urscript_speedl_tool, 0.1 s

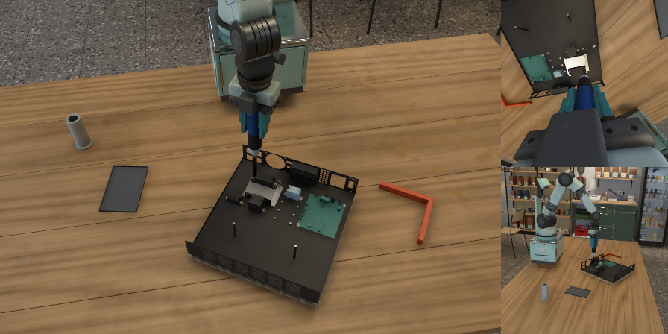R -6 669 675, -2 100 -2, -92 -1 40, 32. Camera 892, -2 76 64, 100 2 0

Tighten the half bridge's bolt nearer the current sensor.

speedl(in_tool([-0.010, 0.002, 0.003, 0.00, 0.00, 0.00]), a=5)
rq_move(194)
